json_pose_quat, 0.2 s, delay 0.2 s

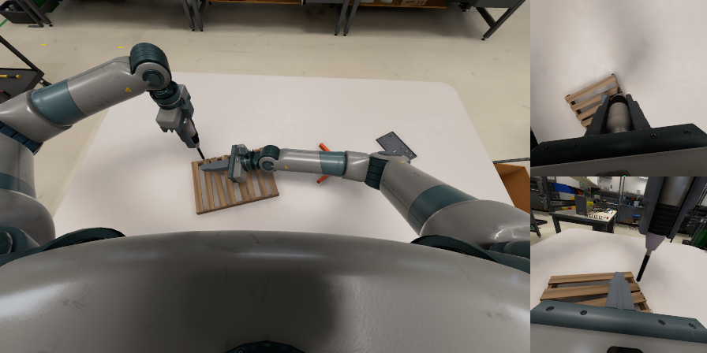R 442 234 64, 3 93 -36, 100 -3 0, 0. L 495 256 173, 0 0 -100, 100 -3 0, 36. Base. Camera 116 3 709, 42 1 -91, 2 -100 0
{"right": {"position": [0.442, 0.234, 0.064], "rotation": [0.393, -0.593, -0.574, -0.405], "gripper": 0.000}, "left": {"position": [0.495, 0.256, 0.173], "rotation": [0.001, -0.718, -0.697, -0.001], "gripper": 0.036}, "base": [0.000, 0.000, 0.000]}

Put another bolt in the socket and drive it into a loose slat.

{"left": {"position": [0.494, 0.257, 0.170], "gripper": 0.000}}
